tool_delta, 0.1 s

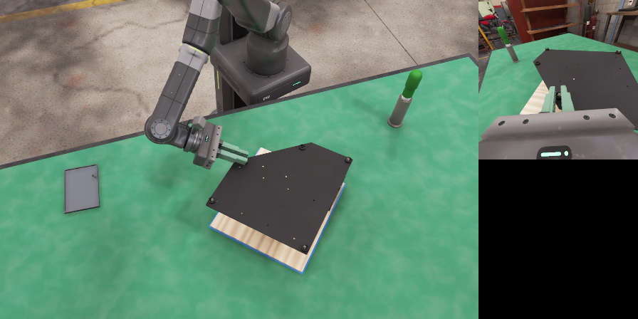R 6 909 655, 92 36 -14, -15 0 -99, 10. Camera 1057, 0 81 58, 100 0 0

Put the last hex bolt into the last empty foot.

R508500494500500500504
